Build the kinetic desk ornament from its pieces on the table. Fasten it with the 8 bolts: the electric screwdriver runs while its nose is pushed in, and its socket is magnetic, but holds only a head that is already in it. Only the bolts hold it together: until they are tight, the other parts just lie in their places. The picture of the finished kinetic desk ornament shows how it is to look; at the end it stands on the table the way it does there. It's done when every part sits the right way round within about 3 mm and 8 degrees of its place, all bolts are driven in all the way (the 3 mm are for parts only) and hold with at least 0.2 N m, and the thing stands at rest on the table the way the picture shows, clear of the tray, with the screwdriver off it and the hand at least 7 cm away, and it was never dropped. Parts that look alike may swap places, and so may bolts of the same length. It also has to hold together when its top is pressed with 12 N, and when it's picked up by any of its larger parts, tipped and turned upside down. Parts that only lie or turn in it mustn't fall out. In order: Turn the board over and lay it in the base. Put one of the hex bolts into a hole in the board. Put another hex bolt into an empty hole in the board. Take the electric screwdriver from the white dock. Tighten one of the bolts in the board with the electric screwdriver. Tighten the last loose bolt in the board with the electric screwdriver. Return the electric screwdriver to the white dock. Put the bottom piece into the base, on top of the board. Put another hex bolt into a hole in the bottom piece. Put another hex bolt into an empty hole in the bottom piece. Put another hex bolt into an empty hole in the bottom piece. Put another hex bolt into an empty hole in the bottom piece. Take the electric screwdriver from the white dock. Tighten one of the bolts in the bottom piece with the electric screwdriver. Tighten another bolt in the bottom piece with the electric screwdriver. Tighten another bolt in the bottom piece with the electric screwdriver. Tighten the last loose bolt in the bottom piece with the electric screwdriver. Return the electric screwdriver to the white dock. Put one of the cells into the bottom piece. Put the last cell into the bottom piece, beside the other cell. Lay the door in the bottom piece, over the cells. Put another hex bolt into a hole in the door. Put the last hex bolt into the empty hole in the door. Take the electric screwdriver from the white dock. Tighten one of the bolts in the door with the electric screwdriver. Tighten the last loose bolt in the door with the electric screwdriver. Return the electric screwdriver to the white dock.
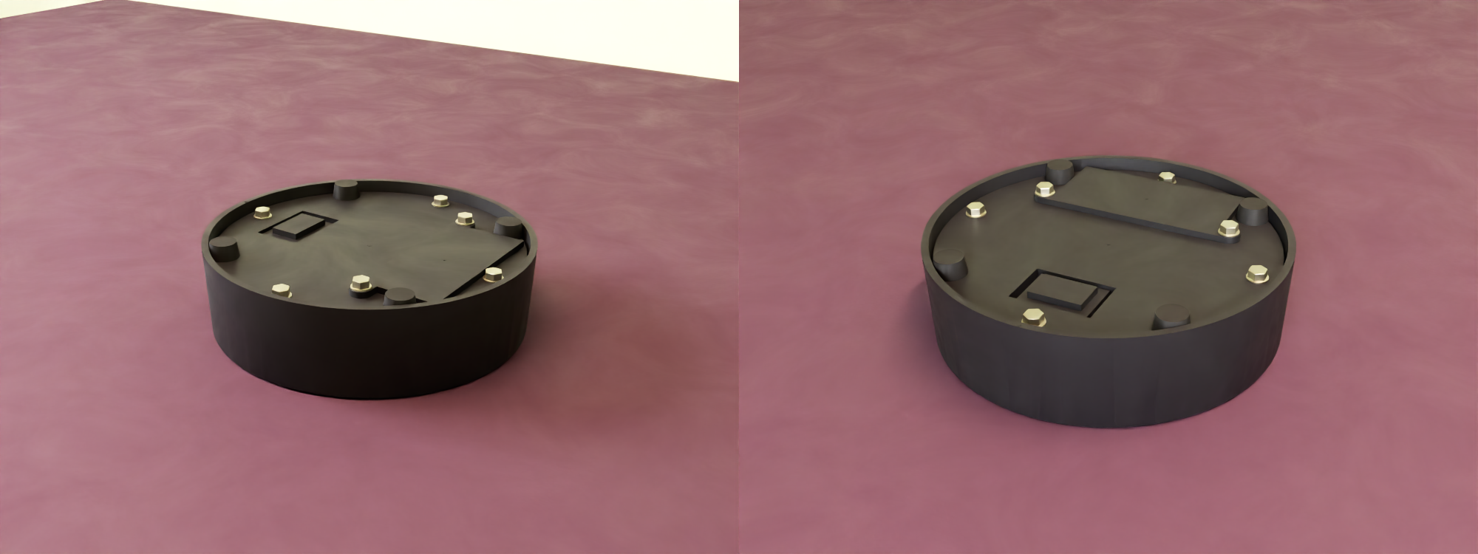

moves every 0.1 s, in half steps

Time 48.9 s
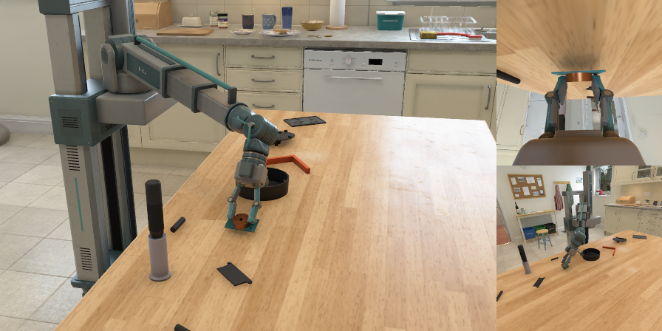C520 R490651580479581446593500463043e487601631

R499492494549500481500
R499492494549500481500
R499496494547500481500
R497496494547500479500
R497498494547500481500
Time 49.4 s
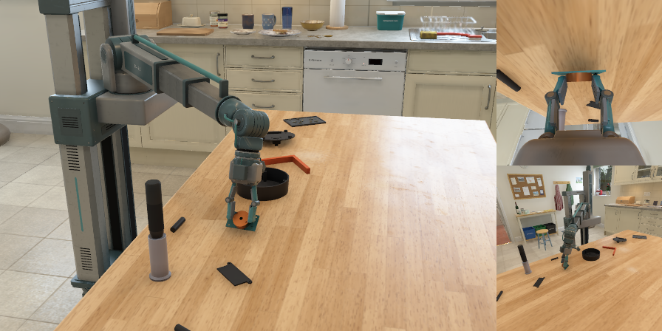C520 R490650579490596474593500463043e482593615

R497500492549500481500
R497500492549498481500
R499502492549498479500
R499504494547500479500
R499506494547500481500
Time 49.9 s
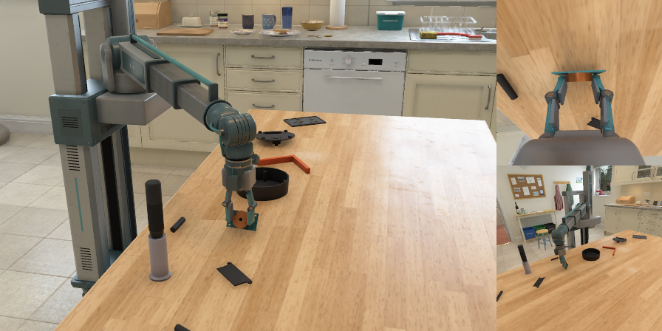C520 R489651577503600505593499464043e476592597

R499508494547500481500
R497508494549500481500
R497508494547500481500
R497510496543500482500
R499510496540500485500
